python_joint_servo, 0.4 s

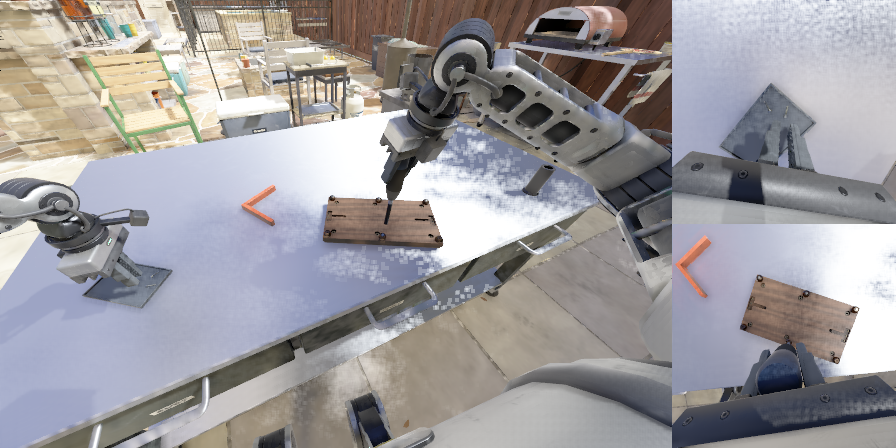R joints 72 59 -53 115 -103 99 -141, 454 -257 219, 32 6 -95, 18 -98 0, 34. L joints 101 48 -124 84 -79 65 -59, 495 311 49, 1 0 -100, -100 0 -1, 12. Torso joints 349. Base. Head -18 45. Camera 118 -25 465, 67 -21 -71, -30 -95 0
right.servo_j([1.253, 1.026, -0.921, 2.011, -1.791, 1.728, -2.457])
right.gripper.move(0.034)
left.servo_j([1.770, 0.841, -2.169, 1.473, -1.377, 1.131, -1.024])
left.gripper.move(0.012)
torso.move(0.349)
base.move(0.000, 0.000, 0.000)
head.move(-0.306, 0.784)

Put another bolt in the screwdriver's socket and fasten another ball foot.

right.servo_j([1.255, 1.026, -0.920, 2.012, -1.790, 1.730, -2.456])
right.gripper.move(0.024)
left.servo_j([1.756, 0.838, -2.169, 1.464, -1.381, 1.120, -1.027])
